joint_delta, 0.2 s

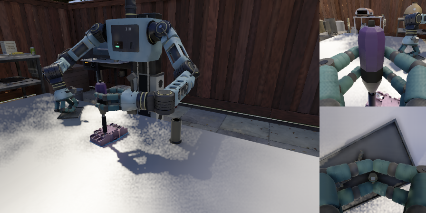R joints 40 37 -59 96 65 -81 34, 442 -115 2, -6 26 -96, 98 22 0, 0, tips 19 -6 109, 19 6 109, -19 7 108, -19 -6 108. L joints 26 41 -17 64 135 -78 -5, 555 251 177, 31 -95 -1, -95 -31 -1, 27, tips 19 20 130, 19 -23 131, -19 -23 131, -19 20 130. Torso joints 671. Base. Camera 998 734 375, -82 -47 -34, -50 87 1

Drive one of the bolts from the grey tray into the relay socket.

R500499500497501501498500t500502498i500496497m500497499r500503499 L502499498496498498499485t500474487i500539479m500539479r500462479 B500500500
